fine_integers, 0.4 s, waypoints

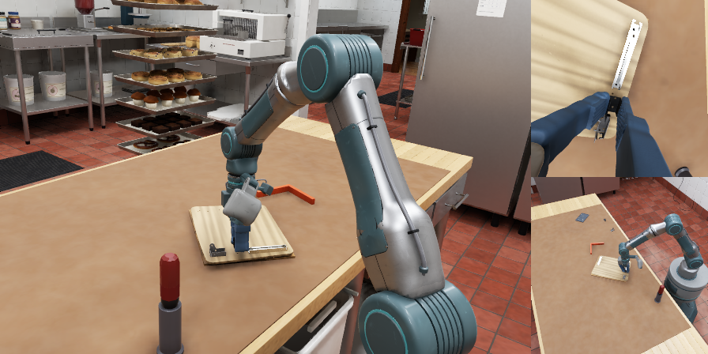R 509 -197 42, -13 9 -99, -79 60 15, 17. Base. Camera -99 601 609, 53 -77 -36, -81 -59 7
50865,-19683,4212,13589,-27411,-2053,1706,0,0,0

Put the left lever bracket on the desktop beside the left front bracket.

50895,-19662,7180,13584,-27396,-2033,1057,0,5,0
